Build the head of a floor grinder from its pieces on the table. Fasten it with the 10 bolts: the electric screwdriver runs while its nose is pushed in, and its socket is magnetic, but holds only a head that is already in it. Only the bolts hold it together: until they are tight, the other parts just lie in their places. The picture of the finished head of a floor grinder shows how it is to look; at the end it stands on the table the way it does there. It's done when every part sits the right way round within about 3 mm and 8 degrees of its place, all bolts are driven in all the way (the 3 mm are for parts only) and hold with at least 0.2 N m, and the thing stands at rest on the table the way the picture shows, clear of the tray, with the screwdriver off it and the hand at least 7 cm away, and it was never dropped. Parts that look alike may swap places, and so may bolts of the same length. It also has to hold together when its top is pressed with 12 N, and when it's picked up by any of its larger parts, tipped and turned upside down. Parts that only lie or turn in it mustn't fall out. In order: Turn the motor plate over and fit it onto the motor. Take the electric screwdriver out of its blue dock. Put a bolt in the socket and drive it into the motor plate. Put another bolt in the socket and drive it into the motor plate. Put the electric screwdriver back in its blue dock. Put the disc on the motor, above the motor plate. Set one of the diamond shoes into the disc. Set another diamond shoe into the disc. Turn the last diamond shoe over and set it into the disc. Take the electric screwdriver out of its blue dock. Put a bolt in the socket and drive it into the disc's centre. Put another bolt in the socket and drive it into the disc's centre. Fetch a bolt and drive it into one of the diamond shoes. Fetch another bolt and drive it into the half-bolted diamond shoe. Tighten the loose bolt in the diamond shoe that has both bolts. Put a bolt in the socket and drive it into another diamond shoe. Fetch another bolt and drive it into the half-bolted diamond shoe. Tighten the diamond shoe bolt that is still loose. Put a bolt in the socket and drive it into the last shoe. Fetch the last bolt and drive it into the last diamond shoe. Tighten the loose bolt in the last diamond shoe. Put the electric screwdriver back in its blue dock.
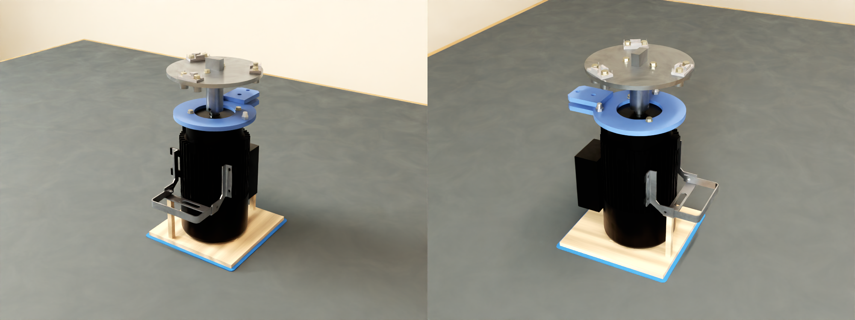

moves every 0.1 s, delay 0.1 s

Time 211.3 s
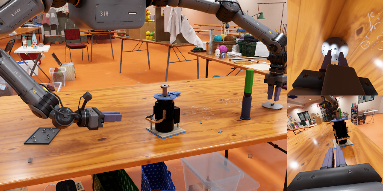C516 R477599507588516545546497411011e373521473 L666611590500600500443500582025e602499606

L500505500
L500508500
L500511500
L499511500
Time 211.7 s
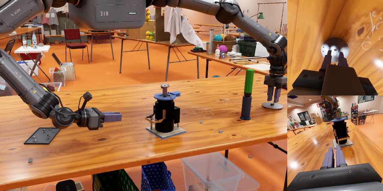C516 R477599507588516545546497411011e373521473 L666614590500600500443500582025e602501604

L499508500
L500505500
L501504500
L501503500
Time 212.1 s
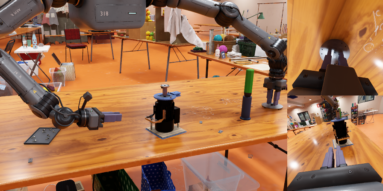C516 R477599507588516545546497411011e373521473 L666617590499600500443500582025e601504602

L500502500
L500501500
L500500500501500500475
L500500500
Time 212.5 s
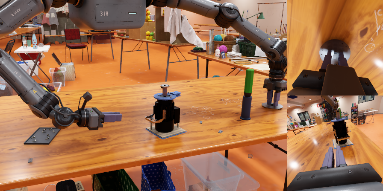C516 R477599507588516545546497411011e373521473 L666618590500600500443499582025e601505601

hold
hold
hold
hold
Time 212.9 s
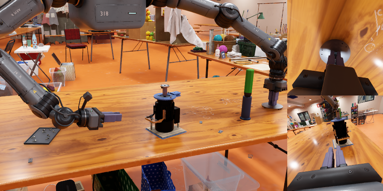C516 R477599507588516545546497411011e373521473 L666618590500600501443499582007e601505601

hold
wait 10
L500496500
L499491499
L498483491499501500500
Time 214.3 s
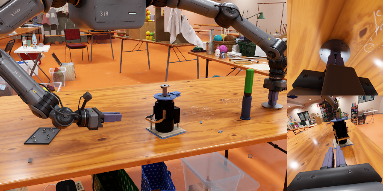C516 R477599507588516545546497411011e373521473 L665617589499600501443499582007e601505601

L496477482499502500500
L492474471499506500500
L487474463499510500500
L486473459499513500500e504477499
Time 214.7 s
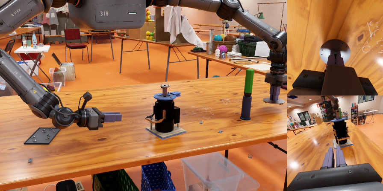C516 R477599507588516545546497411011e373521473 L662607580500600500449500586007e603496606

L486472457498514500500
L486472457498515500500
L485472458498515500500
L485472457498515500500
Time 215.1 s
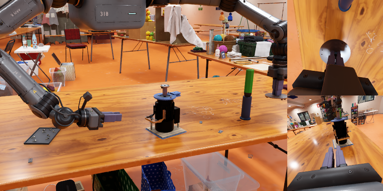C516 R477599507588516545546497411011e372521473 L656595561500600497469503595007e604487605

L486473456498515499500
L485473457498515499500
L483473459498516499500
L481474459498517499500e499484484
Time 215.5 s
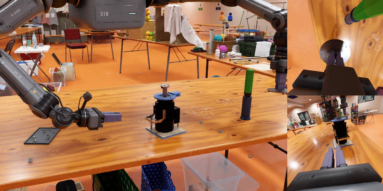C516 R477599507588516545546497411011e372521473 L648583541501600494492506600007e605481599

Re502499499 L479474460498517499500
L476474461498517498500
L473475463498517498500
L470479467498518498500
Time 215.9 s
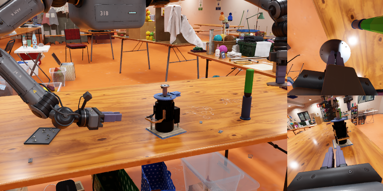C516 R477599507588516545546497411011e373520473 L638572524502600491519508598007e604474592

L468480470498518498500
L465481473498516499500
L462481475498513499500
L457482479500510499500
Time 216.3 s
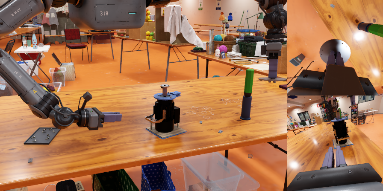C516 R477599507588516545546497411011e373520473 L622563511502599488544510589007e603469588

L452484483501508499500
L451488487502508499500
L450490491503509500500
L449493495503509500500
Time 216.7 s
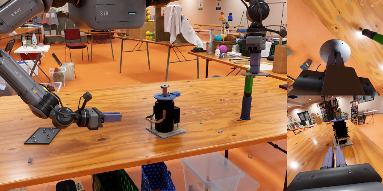C516 R477599507588516545546497411011e373520473 L601557504502599490556507583007e602466584

L448495498502508500500e494492485
L447498502502508500500
L448499505503508500500
L449500507503508500500
